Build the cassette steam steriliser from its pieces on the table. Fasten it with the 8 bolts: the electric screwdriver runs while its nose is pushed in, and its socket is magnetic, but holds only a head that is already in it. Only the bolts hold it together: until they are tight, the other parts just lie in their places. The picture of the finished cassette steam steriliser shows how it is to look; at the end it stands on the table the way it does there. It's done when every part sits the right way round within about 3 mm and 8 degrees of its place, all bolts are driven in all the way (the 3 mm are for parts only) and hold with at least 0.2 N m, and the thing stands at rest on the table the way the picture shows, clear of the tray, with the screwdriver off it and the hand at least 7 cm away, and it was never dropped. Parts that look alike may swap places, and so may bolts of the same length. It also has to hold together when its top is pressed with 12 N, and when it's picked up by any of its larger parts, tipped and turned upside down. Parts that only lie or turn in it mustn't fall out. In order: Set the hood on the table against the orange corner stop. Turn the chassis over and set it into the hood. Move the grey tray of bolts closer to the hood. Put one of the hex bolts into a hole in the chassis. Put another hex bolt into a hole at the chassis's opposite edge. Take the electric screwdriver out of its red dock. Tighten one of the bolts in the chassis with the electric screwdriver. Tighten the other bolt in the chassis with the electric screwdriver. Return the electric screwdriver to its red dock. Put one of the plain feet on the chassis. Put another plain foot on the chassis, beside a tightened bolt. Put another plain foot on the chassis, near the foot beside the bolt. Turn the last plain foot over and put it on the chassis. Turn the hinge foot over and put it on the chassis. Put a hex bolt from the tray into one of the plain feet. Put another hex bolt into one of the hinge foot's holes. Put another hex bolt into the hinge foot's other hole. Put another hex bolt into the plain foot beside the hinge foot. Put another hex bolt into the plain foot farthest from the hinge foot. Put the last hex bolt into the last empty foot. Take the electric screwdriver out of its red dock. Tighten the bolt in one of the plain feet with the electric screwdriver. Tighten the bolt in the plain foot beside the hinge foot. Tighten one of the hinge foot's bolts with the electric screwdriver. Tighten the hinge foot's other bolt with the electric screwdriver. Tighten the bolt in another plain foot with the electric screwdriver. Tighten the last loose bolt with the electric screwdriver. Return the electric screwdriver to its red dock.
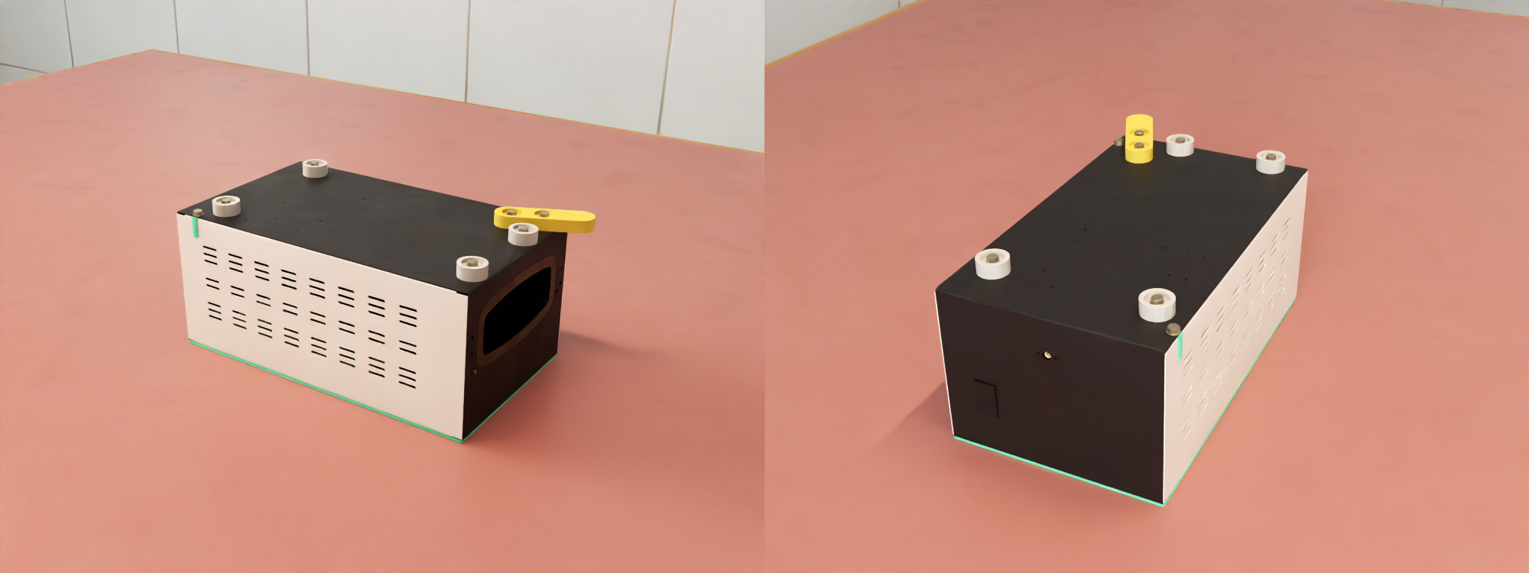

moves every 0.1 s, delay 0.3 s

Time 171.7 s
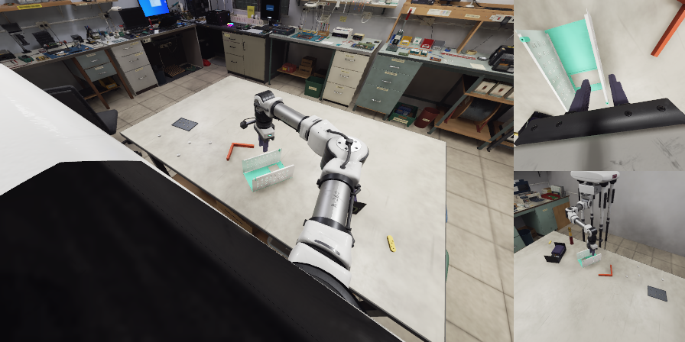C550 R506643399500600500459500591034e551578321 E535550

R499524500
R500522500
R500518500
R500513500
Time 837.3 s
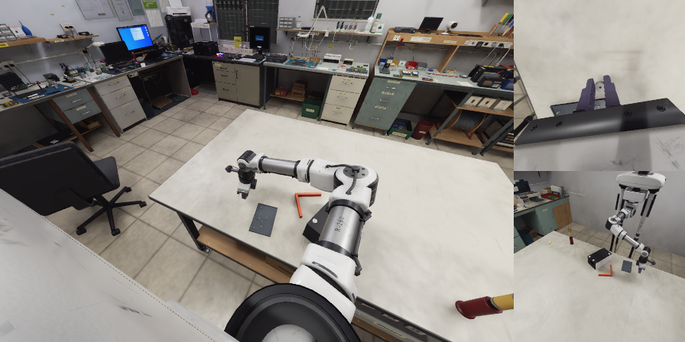C545 R487664371484598510524494597017e568582308 E525545

R535481473510506519500
R536483473510507519500
R537485473509507519500
R539487473509506518500
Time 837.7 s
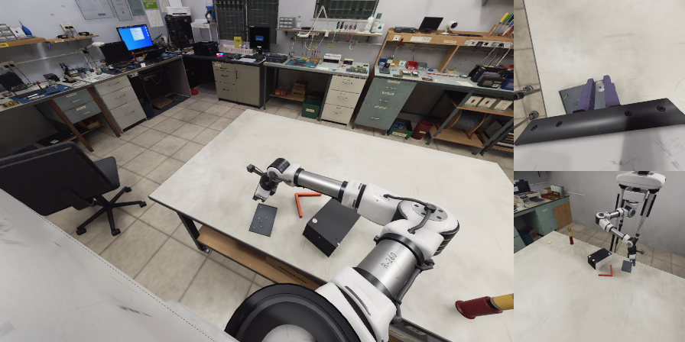C545 R501654360460588526535488593017e589587277 E525545

R539488473510506518500
R539489473510506519500
R539491472510506519500e474549423
R539493472510506518500
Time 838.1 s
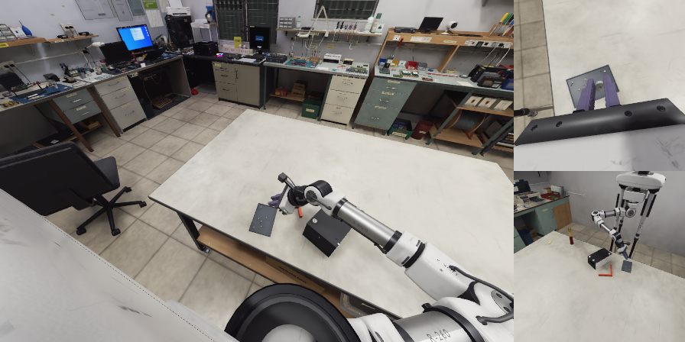C545 R517648348442569543548486587017e595600239 E525545

R540494473509506518500
R541495474509506518500
R542498474510506519500
R541500475510506519500
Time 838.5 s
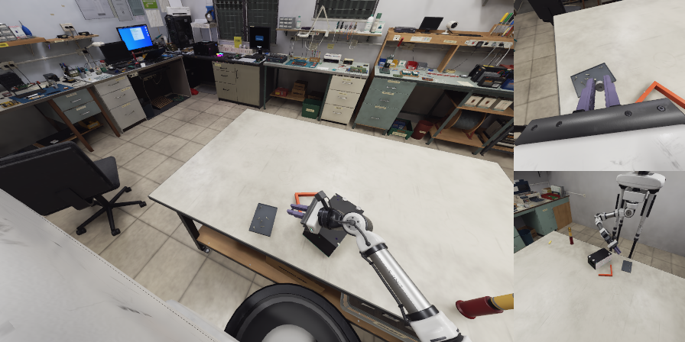C545 R537643335431541559561489579017e581619209 E525545

R536504480508505517500
R530509486507504514500
R521510493505503511500
R512508498503502507500
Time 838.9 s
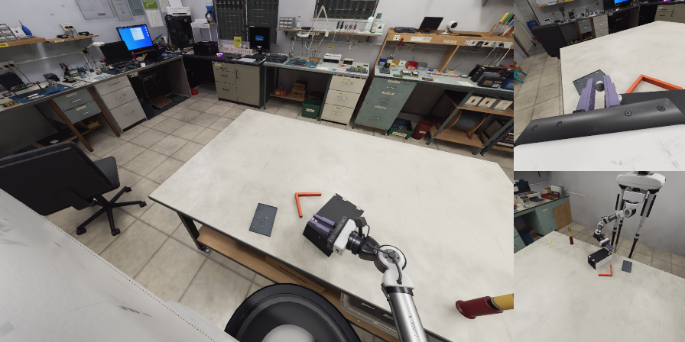C545 R552642325430515569569495572017e564634198 E525545

R505505500501501503500
hold
R500500500500500500500
hold
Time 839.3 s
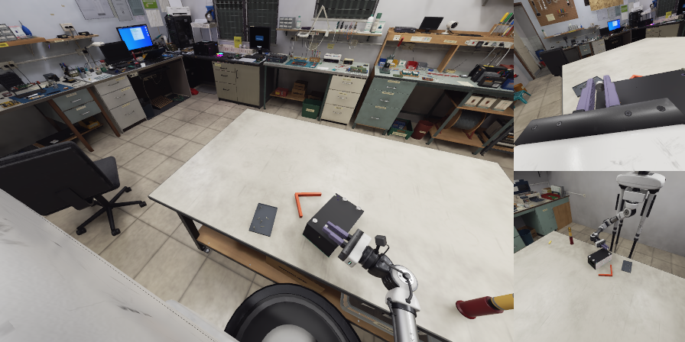C545 R560645323431500573573500569017e559639200 E525545

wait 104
R500501500
R500503500
R500504500
R500505500
R500505500
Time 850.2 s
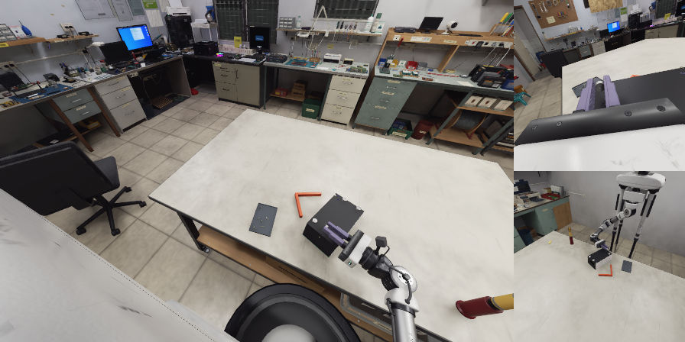C545 R560646323431500573573500569017e559640200 E525545

R500505500
R500506500
R500506500
R500504500
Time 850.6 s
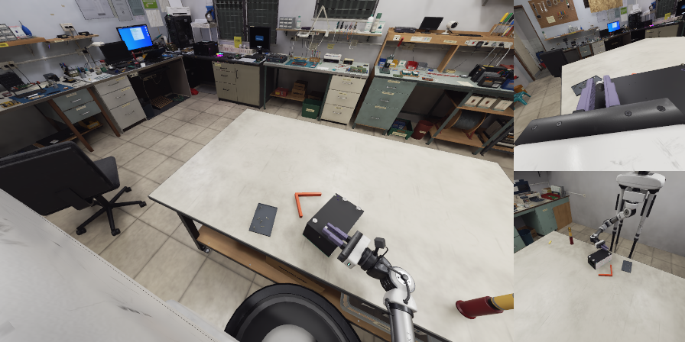C545 R560648322431500573573500569017e559640200 E525545

R500503500
R500503500
hold
R500502500
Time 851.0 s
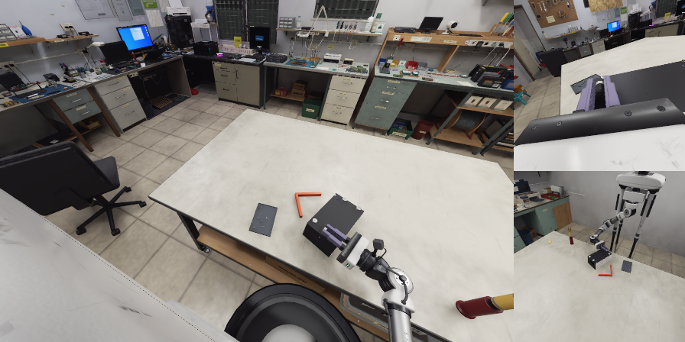C545 R560650322431500573573500569017e558641200 E525545

R500502500
R500503500
hold
R500500500
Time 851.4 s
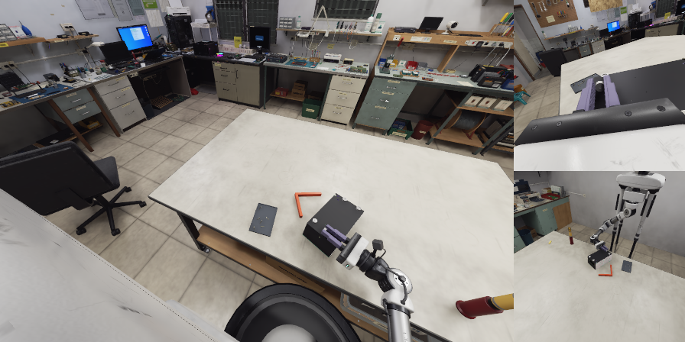C545 R560651322431500573573500569017e558641201 E525545

hold
hold
hold
hold
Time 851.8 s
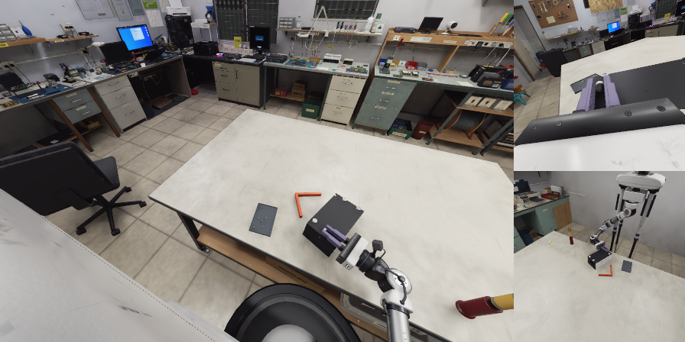C545 R560651322431500573573500569017e558641201 E525545

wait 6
R500500500500500500514
R500500500500500500507
hold
hold
hold
hold
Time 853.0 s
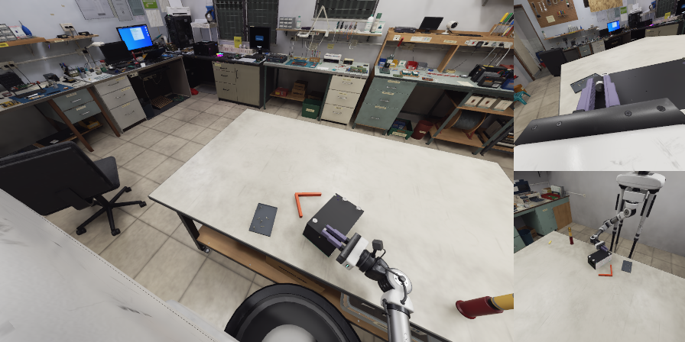C545 R560651322431500573573500569024e558641201 E525545

hold
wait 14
R499500500498500498500
R499500500495500495500
R499501501491500491500
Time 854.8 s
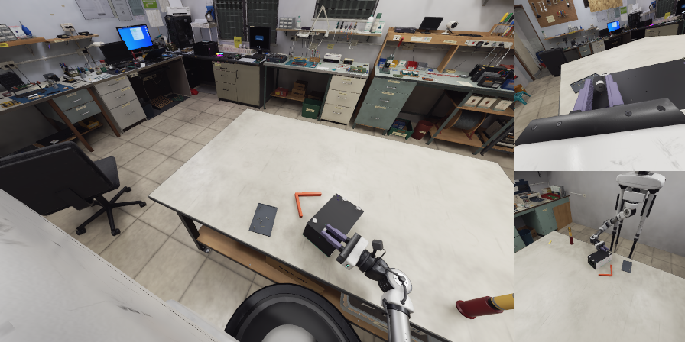C545 R560651322431500573573500569024e558641201 E525545

R500501501486500487500
R499501501483500484500
R499501500482500483500
R499501500482500483500
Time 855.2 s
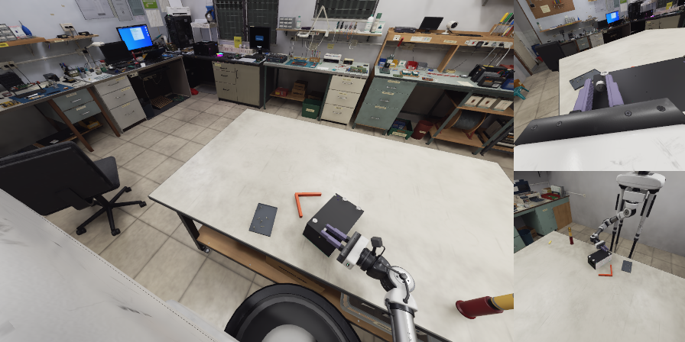C545 R560651323432514572573500569024e565633198 E525545

R500501501481500483500
R500501501481500482500
R500501500482500482500
R500501500482500483500
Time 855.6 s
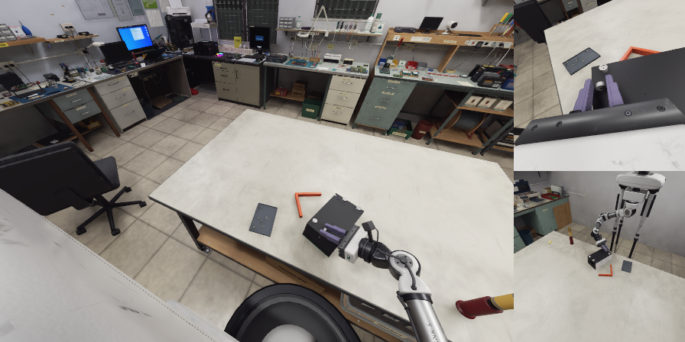C545 R560652323440549563573500569024e580610198 E525545

R500502500481500483500
R500502501481500483500
R499502500482500482500
R500502500482500482500
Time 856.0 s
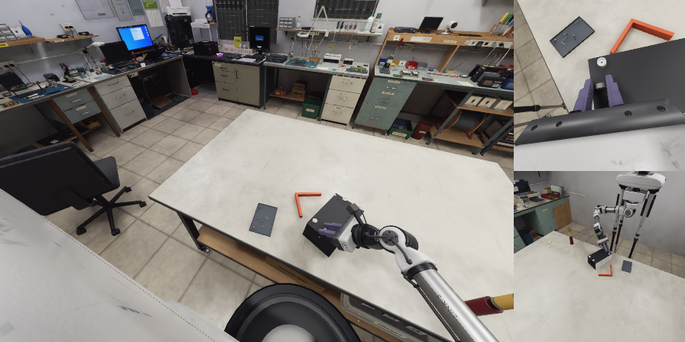C545 R560652323457578545572500569024e592584211 E525545

R500501500481500483500
R500501500481500483500e499469556
R500502499482500483500
R501501499483500483500
